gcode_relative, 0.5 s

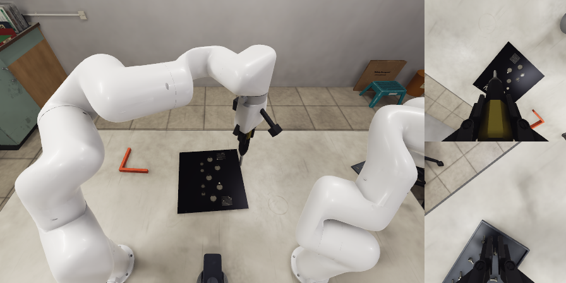R 374 -745 31, -15 -19 -97, -81 59 1, 8. L 389 -111 310, -1 0 -100, -70 71 0, 33. Camera -82 0 806, 66 0 -75, 0 -100 0

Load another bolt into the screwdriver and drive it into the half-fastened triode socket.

T1 G91 G1 X0.0 Y0.0 Z0.0 A0.0 B0.0 C0.0 S0.0
T2 G91 G1 X0.0 Y0.0 Z0.0 A0.0 B0.0 C0.0 S0.1
